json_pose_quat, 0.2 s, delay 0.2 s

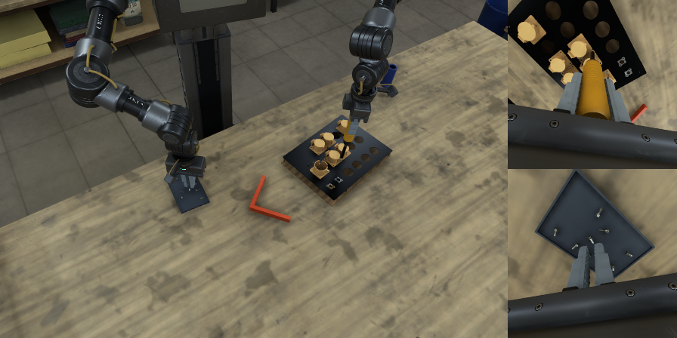R 522 -204 34, 0 0 -100, -46 -89 0, 9. L 582 298 203, 0 0 -100, 91 -42 0, 30. Base. Camera 1242 -256 1047, -56 21 -80, 31 95 3
{"right": {"position": [0.522, -0.204, 0.034], "rotation": [0.000, -0.971, 0.239, 0.000], "gripper": 0.009}, "left": {"position": [0.582, 0.298, 0.203], "rotation": [0.000, -0.843, -0.537, 0.001], "gripper": 0.030}, "base": [0.000, 0.000, 0.000]}

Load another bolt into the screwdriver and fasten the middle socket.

{"right": {"position": [0.522, -0.206, 0.019], "rotation": [0.000, -0.973, 0.229, 0.001]}, "left": {"position": [0.582, 0.297, 0.200], "gripper": 0.000}}
